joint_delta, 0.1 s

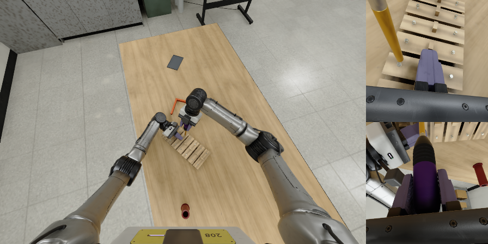R joints 45 17 -59 91 71 -100 96, 447 -16 985, -33 23 -91, -56 -83 -1, 32. L joints 26 3 -28 51 76 -96 67, 422 19 822, -53 -73 -43, -81 59 -1, 0. Torso joints 490. Base. Head 0 69. Camera 216 0 1613, 37 0 -93, 0 -100 0

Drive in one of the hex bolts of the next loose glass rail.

R501496499490498503494469 L497501499499497503499500 B500500500
